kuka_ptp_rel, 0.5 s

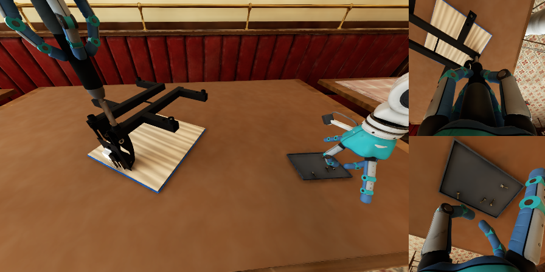R joints 72 52 -105 89 -95 51 -36, 451 -298 807, -1 -1 -100, -2 -100 1, 14, tips 0 -13 111, 96 0 108, 0 14 111, -96 0 108. L joints 81 77 -72 127 -80 84 -50, 359 268 1076, 0 -3 -100, -46 -89 3, 22, tips 0 17 123, 17 0 123, 0 -18 122, -18 0 123. Torso joints 518. Base. Head 12 42. Camera 157 17 1119, 73 16 -67, 21 -98 0

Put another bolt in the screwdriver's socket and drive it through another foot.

R: GRIP(14.0)
L: GRIP(6.9)
L: SET_index({index_x 0.0, index_y 0.0, index_z 1.0})
